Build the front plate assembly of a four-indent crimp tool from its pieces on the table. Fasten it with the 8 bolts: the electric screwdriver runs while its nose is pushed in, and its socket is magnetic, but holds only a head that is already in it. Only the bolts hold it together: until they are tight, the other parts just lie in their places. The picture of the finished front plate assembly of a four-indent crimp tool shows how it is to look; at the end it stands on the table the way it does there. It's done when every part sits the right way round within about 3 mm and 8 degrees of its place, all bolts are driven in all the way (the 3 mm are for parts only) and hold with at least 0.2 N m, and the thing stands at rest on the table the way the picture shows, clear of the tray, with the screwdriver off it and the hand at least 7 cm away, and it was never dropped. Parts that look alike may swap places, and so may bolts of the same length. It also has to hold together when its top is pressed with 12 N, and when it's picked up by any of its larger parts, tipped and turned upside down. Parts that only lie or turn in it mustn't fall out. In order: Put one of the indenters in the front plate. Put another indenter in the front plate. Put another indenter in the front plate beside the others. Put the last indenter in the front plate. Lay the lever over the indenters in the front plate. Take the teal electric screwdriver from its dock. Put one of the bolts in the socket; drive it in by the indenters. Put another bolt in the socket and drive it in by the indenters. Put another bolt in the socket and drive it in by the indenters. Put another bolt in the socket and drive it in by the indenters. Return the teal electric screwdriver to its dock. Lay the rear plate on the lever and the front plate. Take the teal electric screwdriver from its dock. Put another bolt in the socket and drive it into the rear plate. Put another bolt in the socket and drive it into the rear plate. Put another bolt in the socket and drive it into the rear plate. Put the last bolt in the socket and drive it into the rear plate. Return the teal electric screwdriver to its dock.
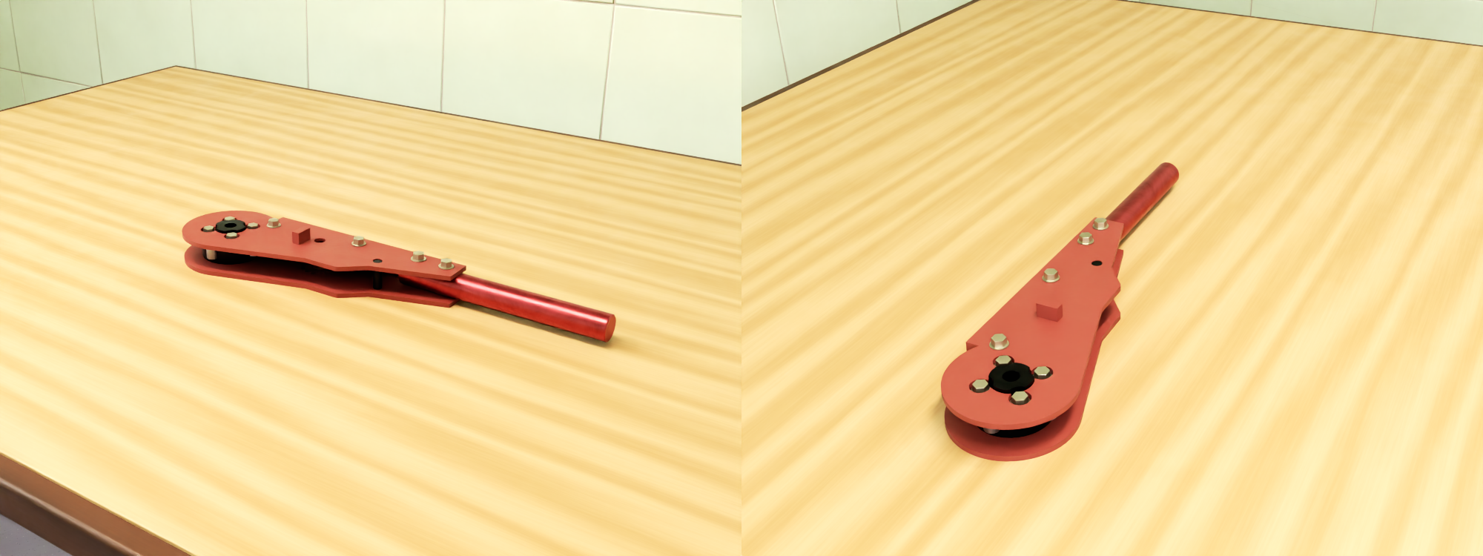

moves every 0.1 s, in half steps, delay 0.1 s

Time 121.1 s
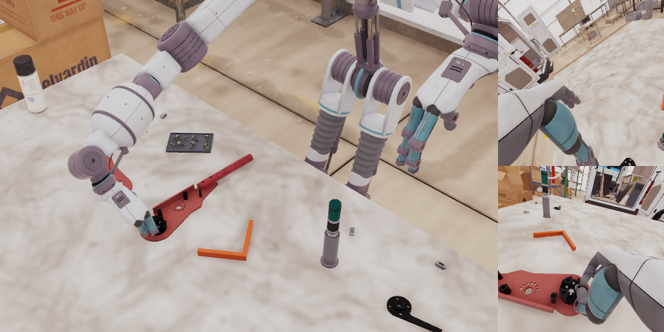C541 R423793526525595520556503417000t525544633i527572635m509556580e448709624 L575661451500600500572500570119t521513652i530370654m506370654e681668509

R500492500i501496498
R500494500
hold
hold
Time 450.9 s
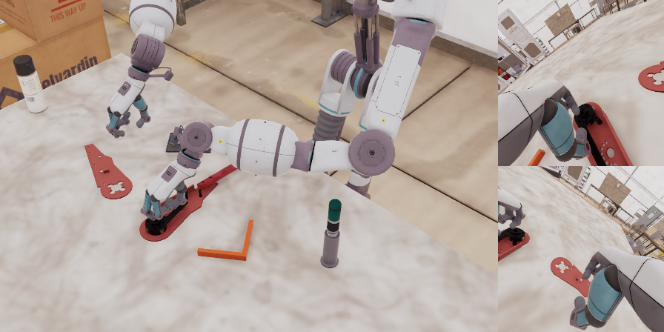C541 R404769603500600500424500435027t524526633i525591635m508554593e432681731 L439789536496600497574505568019t524469633i525414635m509445592e574738532

L565502535e554516495
L554504529
L534510517
L517518506
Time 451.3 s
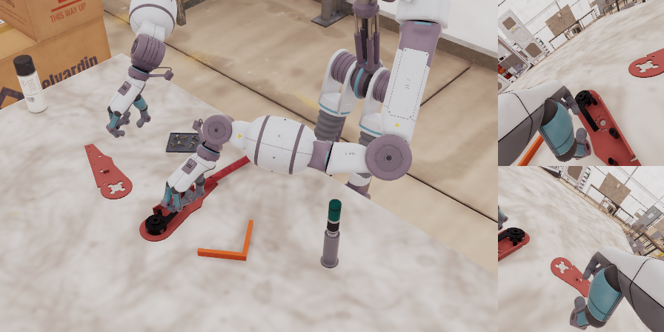C541 R404769603500600500424500435027t524526633i525591635m508554593e432681731 L449789542496600497574505567019t524469633i525414635m509445592e582741531

L504512500
hold
hold
hold
hold
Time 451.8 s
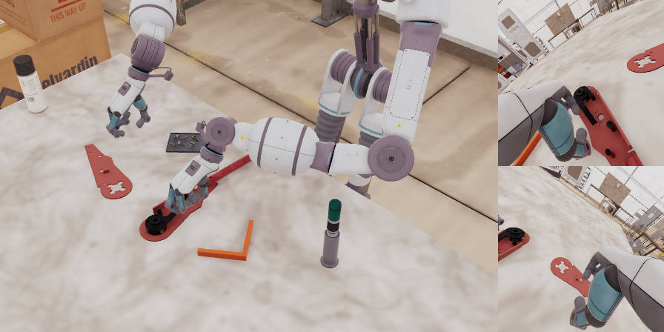C541 R404769603500600500424500435027t524526633i525591635m508554593e432681731 L450791542496600497574505568019t524469633i525414635m509445592e584742532

hold
L498502501
L499506503
L501510504
L503510503
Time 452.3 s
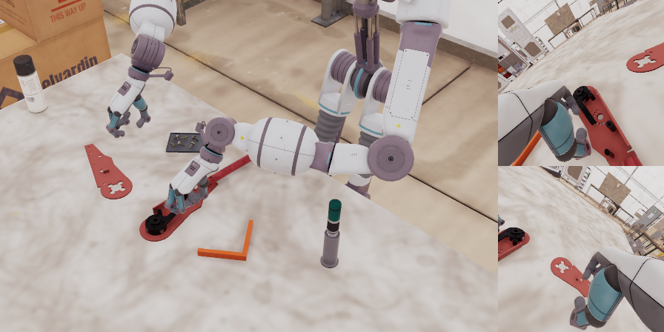C541 R404769603500600500424500435027t524526633i525591635m508554593e432681731 L450792542497600497574504568019t524469633i525414635m509445592e584742532

L501508502
L498506501
L497504503
L497500503
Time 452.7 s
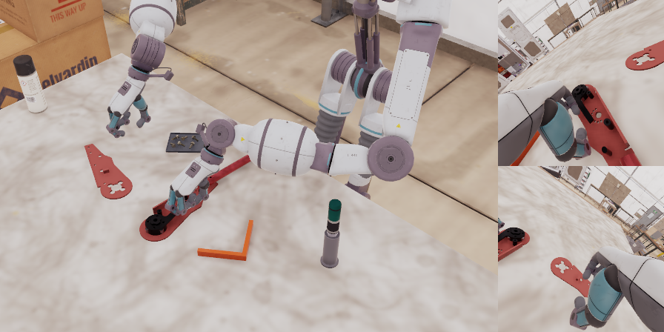C541 R404769603500600500424500435027t524526633i525591635m508554593e432681731 L450794543497600497574504568019t524469633i525414635m509445592e584743533

L497498503
hold
hold
hold
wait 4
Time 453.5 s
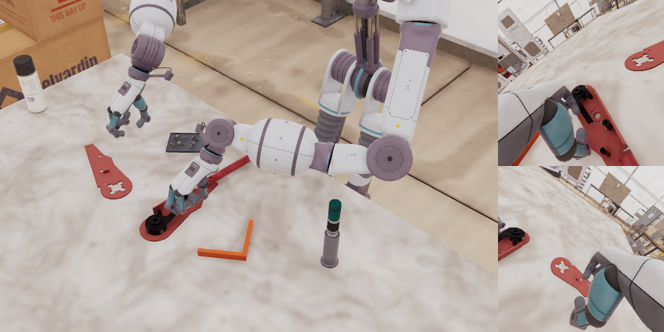C541 R404769603500600500424500435027t524526633i525591635m508554593e432681731 L450793543496600497574505568019t524469633i525414635m509445592e584743533

hold
hold
hold
hold
hold
hold
hold
hold
hold
hold
hold
hold
hold
hold
hold
hold
hold
hold
hold
hold
hold
hold
hold
hold
hold
hold
hold
hold
hold
hold
hold
hold
hold
hold
hold
hold
hold
hold
hold
hold
hold
hold
hold
hold
hold
hold
hold
hold
hold
hold
hold
hold
hold
hold
hold
hold
hold
hold
hold
hold
hold
hold
hold
hold
hold
hold
hold
hold
L499500503
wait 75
L498500501
hold
L499500503
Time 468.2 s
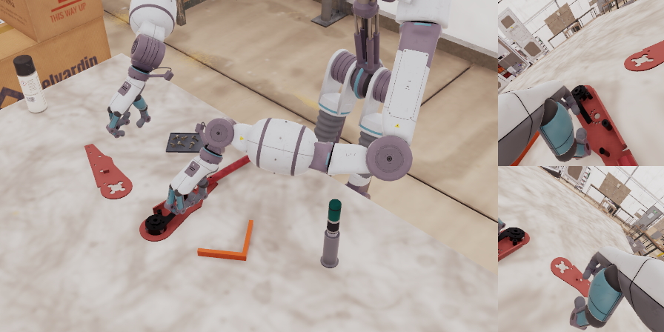C541 R404769603500600500424500435027t524526633i525591635m508554593e432681731 L450793543496600497574505568019t524469633i525414635m509445592e583743533

hold
hold
hold
Li500500501
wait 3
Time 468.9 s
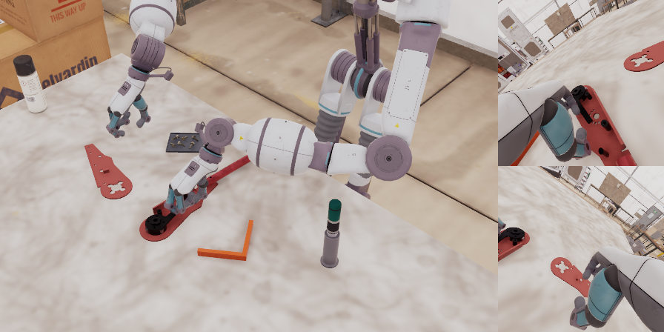C541 R404769603500600500424500435027t524526633i525591635m508554593e432681731 L450793544496600497574505568019t524469633i525414635m509445592e583743533

hold
hold
hold
hold
hold
hold
Li500500499
hold
hold
hold
hold
Li500500501
hold
hold
hold
hold
hold
hold
hold
hold
hold
Li500500499
hold
hold
hold
Li500500501
hold
hold
hold
hold
hold
hold
hold
hold
hold
hold
hold
Li500500499
hold
hold
hold
Li500500501
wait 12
Li500499500
Li500499499
hold
hold
Li500500501
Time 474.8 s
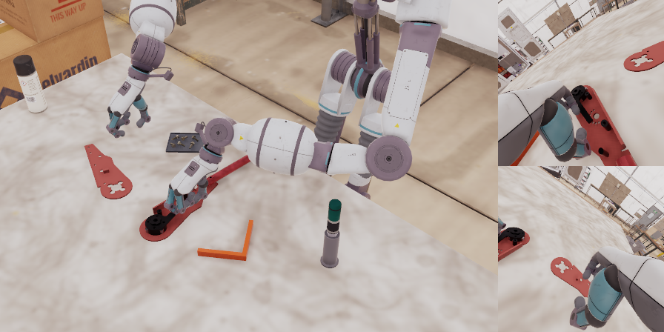C541 R404769603500600500424500435027t524526633i525591635m508554593e432681731 L450793544496600497574505568019t524469633i525414635m509445592e583743533

hold
hold
Li500501500
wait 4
L500498500
L502490499
L501480497
L501474497e499490487
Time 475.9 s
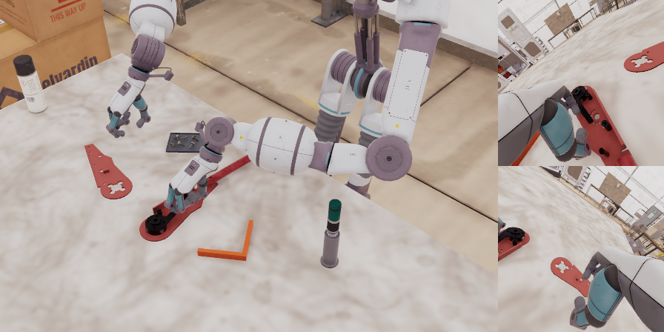C541 R404769603500600500424500435027t524526633i525591635m508554593e432681731 L450792544496600497574505567019t524469633i525415635m509445592e583743533

L500478500
L500488500
hold
L500498500
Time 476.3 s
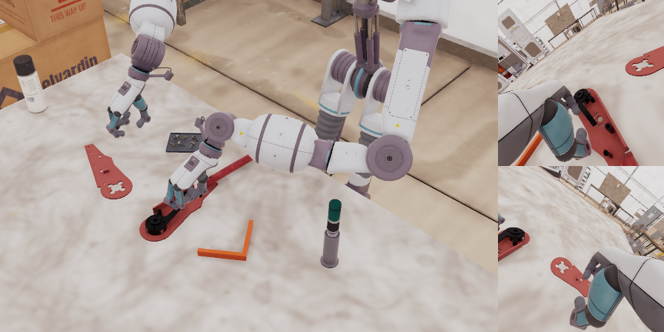C541 R404769603500600500424500435027t524526633i525591635m508554593e432681731 L450788543496600497574505568019t524469633i525415635m509445592e583742532

hold
hold
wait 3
L496500500
L486500492
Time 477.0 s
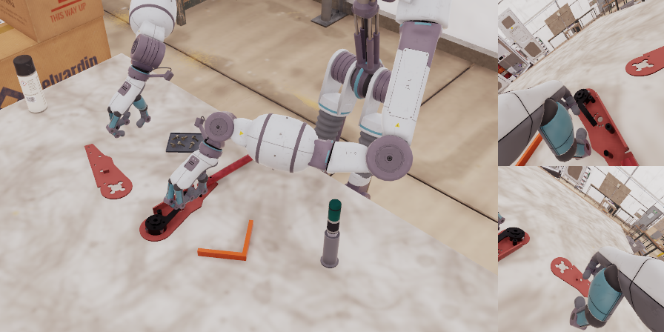C541 R404769603500600500424500435027t524526633i525591635m508554593e432681731 L450788543496600497574505568019t524469633i525415635m509445592e583741532

L475502484
L460502473
L448502464
L435500458e448478498
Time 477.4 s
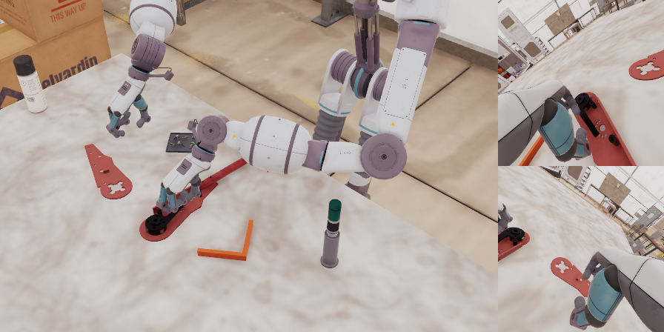C541 R404769603500600500424500435027t524526633i525591635m508554593e432681731 L442789538497600497574504567019t524469633i525415635m509445592e576740532

L432500455501500502500
L438500460
L451504467
L469508482
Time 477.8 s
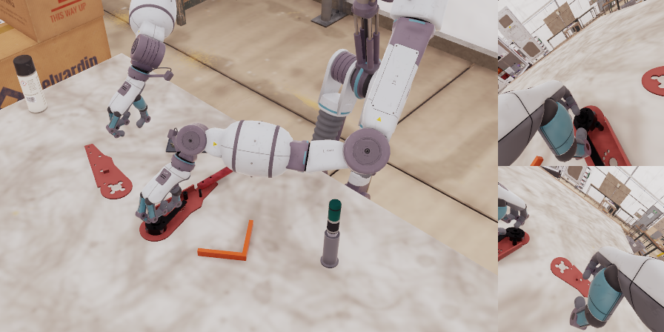C541 R404769603500600500424500435027t524526633i525591635m508554593e432681731 L430789530497600498574504567019t524469633i525415635m509445592e566736533

L486512490
L497512499
hold
L500500500
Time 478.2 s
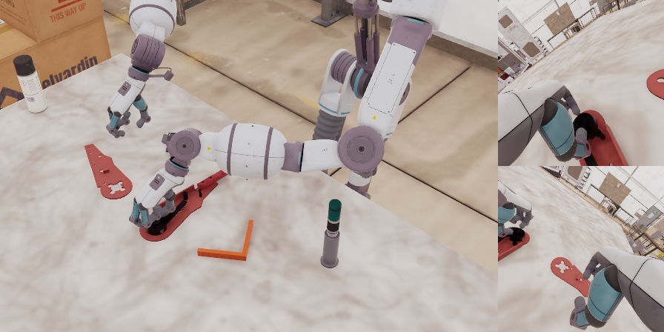C541 R404769603500600500424500435027t524526633i525591635m508554593e432681731 L428791529496600498574504568019t524469633i525415635m509445592e564735533

hold
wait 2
L502502499
L502506499
L500508500
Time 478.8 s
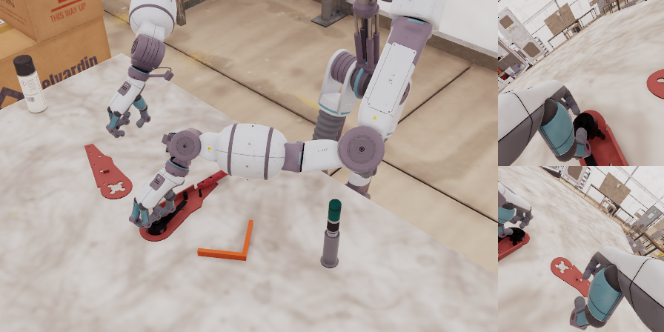C541 R404769603500600500424500435027t524526633i525591635m508554593e432681731 L428791529496600497574505568019t524469633i525415635m509445592e565736534

L500506500
L499504498
L499502496
hold
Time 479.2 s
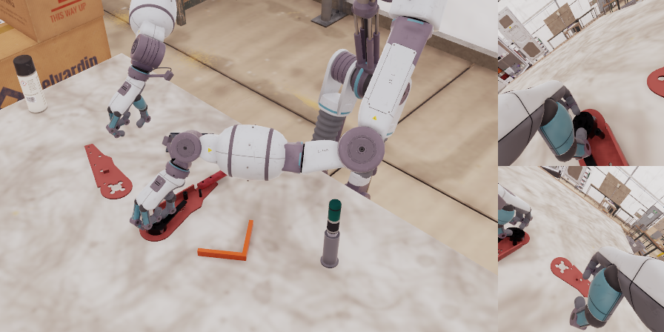C541 R404769603500600500424500435027t524526633i525591635m508554593e432681731 L428792529496600498574505567019t524469633i525415635m509445592e565736534

hold
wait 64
L497502499
hold
L500500500
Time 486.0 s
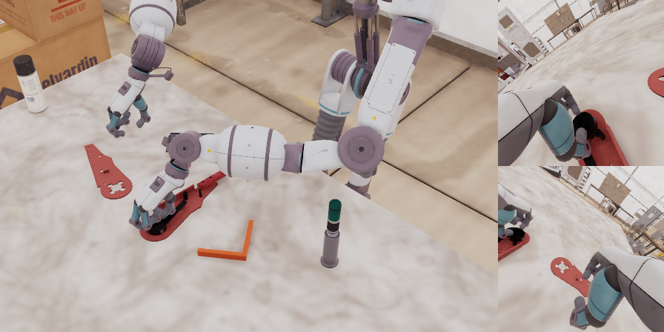C541 R404769603500600500424500435027t524526633i525591635m508554593e432681731 L427792528496600498574505567019t524469633i525415635m509445592e564736534

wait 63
L497500499
hold
hold
hold
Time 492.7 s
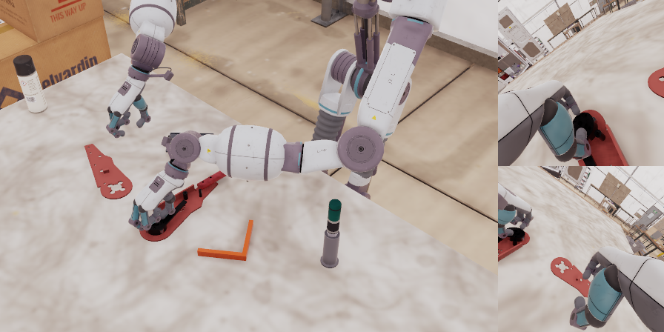C541 R404769603500600500424500435027t524526633i525591635m508554593e432681731 L427792528496600498574505567019t524470633i525415635m509445592e564736534

hold
hold
hold
hold
hold
hold
hold
hold
hold
hold
hold
hold
hold
hold
hold
hold
hold
hold
hold
Lt501500500
hold
hold
hold
Lt500499500
hold
hold
hold
hold
hold
hold
hold
Lt499499499
hold
hold
Lt500501500
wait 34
L500498500
L503492501e502492493
L503484501
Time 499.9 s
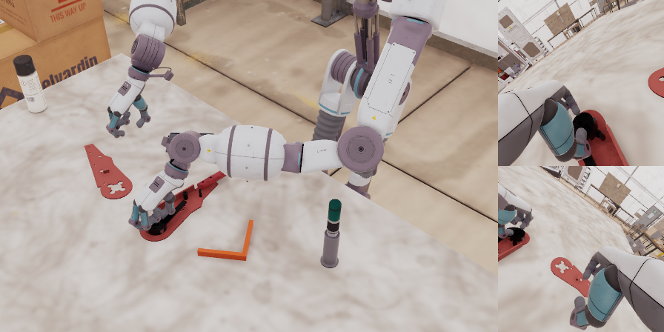C541 R404769603500600500424500435027t524526633i525591635m508554593e432681731 L427792528496600498574505568019t524470633i525415635m509445592e564735534

L503478501
L501480502
hold
L499494498
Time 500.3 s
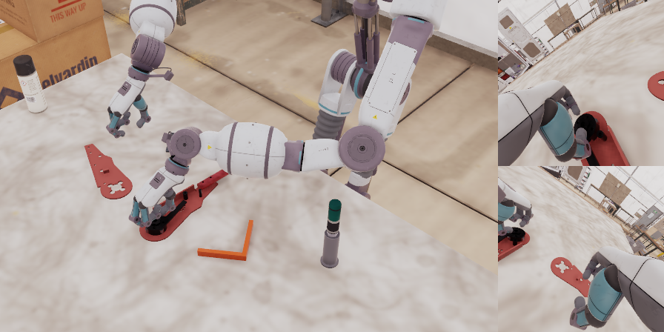C541 R404769603500600500424500435027t524526633i525591635m508554593e432681731 L428788529496600497574505567019t524470633i525415635m509445592e564734532

hold
L500500500
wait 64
L500494500
L500484500
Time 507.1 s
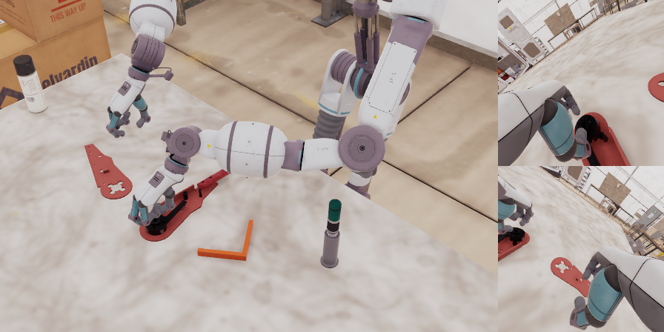C541 R404769603500600500424500435027t524526633i525591635m508554593e432681731 L428788528496600498574505568019t524470633i525415635m509445592e564734532

L500472500
L501464502
L501466502
L500474500
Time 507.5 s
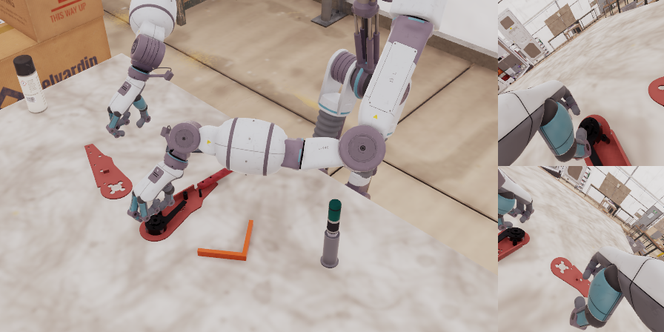C541 R404769603500600500424500435027t524526633i525591635m508554593e432681731 L428783529496600497574505567019t524470633i525415635m509445592e564733531

L500484500
hold
hold
hold
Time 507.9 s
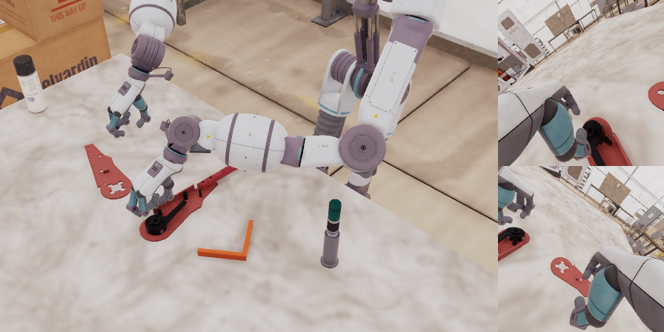C541 R404769603500600500424500435027t524526633i525591635m508554593e432681731 L428779529496600497574505568019t524470633i525415635m509445592e564732531

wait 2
Lt501500501i500498502m500500501
Lt501507510i499489512m499499514
Lt501523519i501473519m498486539
Lt501535518i502465515m497450556
Lt500534509i505471505m498435546
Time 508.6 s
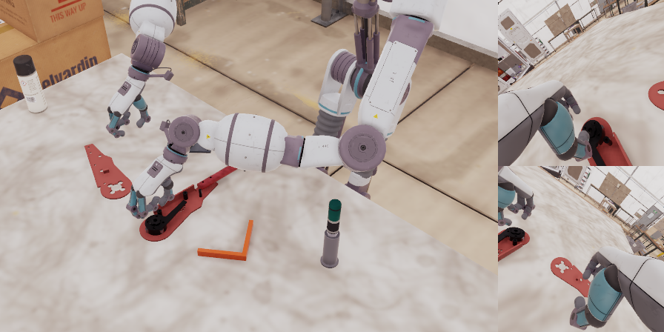C541 R404769603500600500424500435027t524526633i525591635m508554593e432681731 L428779529496600498574505568035t525478644i524401649m508444610e564732531

Lt497521501i504486500m499447521
Li503493499m500468504
Lt497504499m500485500
Lm500492499
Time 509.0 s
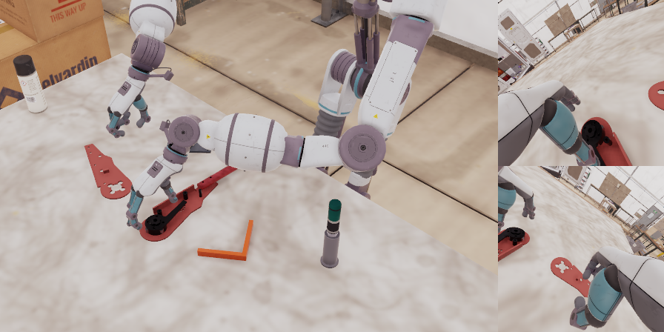C541 R404769603500600500424500435027t524526633i525591635m508554593e432681731 L428779529496600498574505567119t523512652i530371654m506375655e564732531

hold
hold
Lm500499500
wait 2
L500498500
L500488500
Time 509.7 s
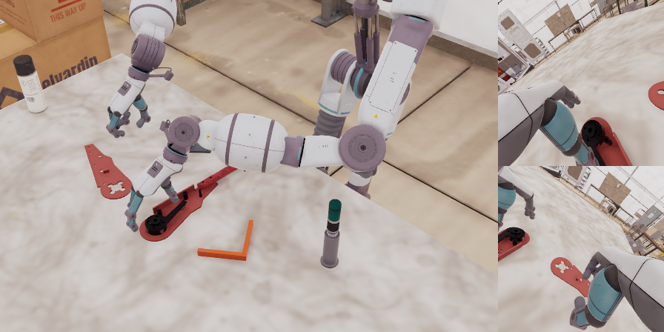C541 R404769603500600500424500435027t524526633i525591635m508554593e432681731 L428779529496600498574505567119t521514652i530371654m506369654e564732531

L502474499497500499500e498490488
L523466498490502497500
L549466494482504492500
L574476491474508488500
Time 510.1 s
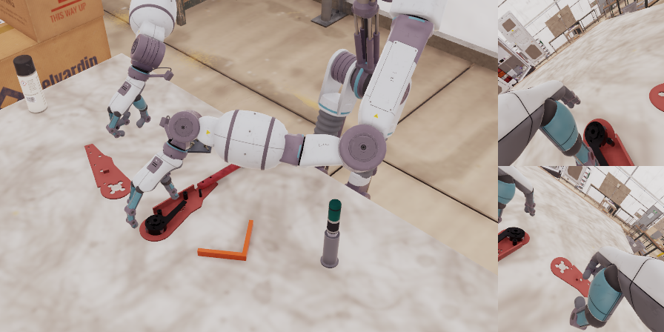C541 R404769603500600500424500435027t524526633i525591635m508554593e432681731 L431774528497600493574507567119t521514652i530371654m506369654e567731527

L588482490469510486500e552488463
L597492491466510483500
L599490490464510484500
L598494488464508484500
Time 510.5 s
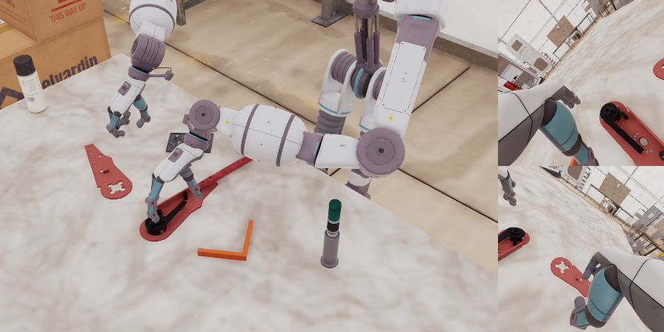C541 R404768603500600500424500435027t524526633i525591635m508554593e432681731 L449770525505596471579514559119t521514652i530371654m506369654e579729520

L598494486463508482500e555484464
L596494489465508481500
L597492491465510481500
L599492490463510482500
